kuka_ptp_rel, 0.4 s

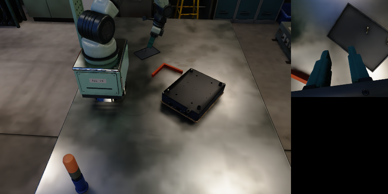R joints -63 53 -11 103 26 48 39, 204 323 86, -34 -17 -92, 8 98 -20, 32. Camera 266 -872 831, -5 70 -71, 100 7 -1

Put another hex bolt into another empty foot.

PTP_REL {A1 -2.87, A2 -1.24, A3 4.02, A4 5.84, A5 11.03, A6 -16.25, A7 6.32}
